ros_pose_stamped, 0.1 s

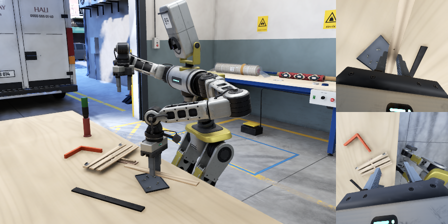R 336 -173 1070, 1 0 -100, -86 -50 0, 64. L 359 368 847, 0 0 -100, 79 61 1, 26. Base. Camera 666 1271 1306, -36 -90 -24, -93 37 -1
right_pose: {position: {x: 0.3359, y: -0.1731, z: 1.0704}, orientation: {x: -0.867, y: 0.498, z: -0.003, w: 0.001}}
right_gripper: {position: 0.0636}
left_pose: {position: {x: 0.3589, y: 0.3682, z: 0.8470}, orientation: {x: 0.440, y: 0.898, z: 0.003, w: 0.001}}
left_gripper: {position: 0.0259}
base: {forward: 0.0000, left: 0.0000, turn_left: 0.000}

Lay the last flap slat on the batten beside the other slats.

right_pose: {position: {x: 0.3357, y: -0.1735, z: 1.0697}, orientation: {x: -0.867, y: 0.499, z: -0.002, w: 0.001}}
left_pose: {position: {x: 0.3631, y: 0.3136, z: 0.8468}, orientation: {x: 0.548, y: 0.836, z: -0.002, w: 0.002}}
left_gripper: {position: 0.0163}
